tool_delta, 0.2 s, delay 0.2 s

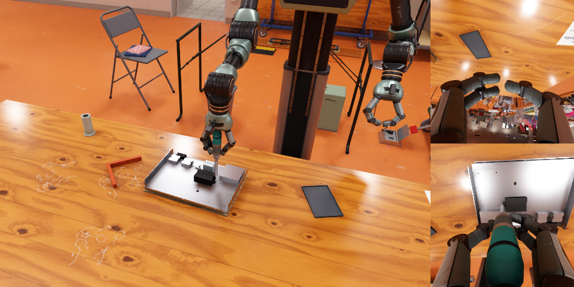R 18 670 930, -1 100 -1, -93 -1 37, 18, tips 0 -18 145, 12 20 146, -12 14 145. L 544 581 948, -18 84 -52, 97 7 -22, 7, tips 0 12 129, 12 -11 131, -12 -11 131. Base. Camera 827, 1 57 82, 100 -2 0

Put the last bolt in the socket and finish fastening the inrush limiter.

R500500506500500500485t500523490i500475489m500486494 L500511494499496515501t500500500i500500500m500500500 B500500500
